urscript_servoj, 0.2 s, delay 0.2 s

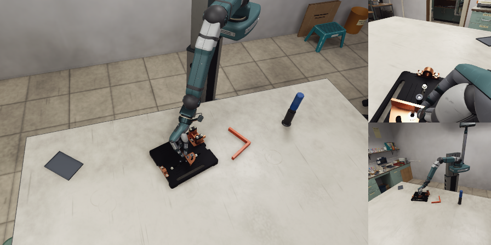R joints 84 76 72 -13 56, 176 -716 58, 53 -28 -80, -57 -81 -10, 0, tips 16 40 124, 17 53 126, 6 45 63. Torso joints 736. Base. Camera 514 -1275 1047, -33 55 -76, 86 52 0
servoj([1.4595, 1.3242, 1.2497, -0.2329, 0.9747])
rq_move(255)
set_thumb([0.016, 0.040, 0.124])
set_index([0.017, 0.053, 0.126])
set_middle([0.006, 0.045, 0.063])
set_torso([0.736])
set_base([0.000, 0.000, 0.0000])

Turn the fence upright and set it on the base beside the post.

servoj([1.4597, 1.3324, 1.2476, -0.2428, 0.9756])
set_thumb([0.018, 0.051, 0.120])
set_index([0.019, 0.042, 0.121])
set_base([0.000, 0.000, 0.0001])
